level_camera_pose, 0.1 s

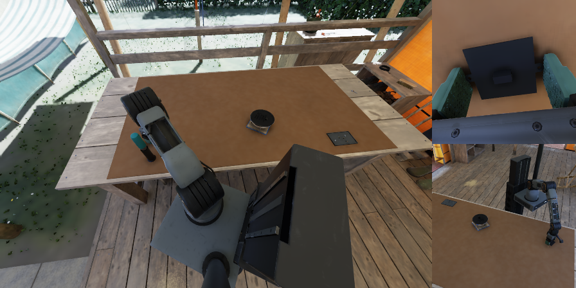R -388 721 548, -2 100 0, 37 0 93, 85. Base. Head -68 56. Camera 736, 0 83 56, 100 0 0
R403680387498600500537500593085 B500500500 E500500

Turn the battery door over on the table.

R403680387500600500537500593094
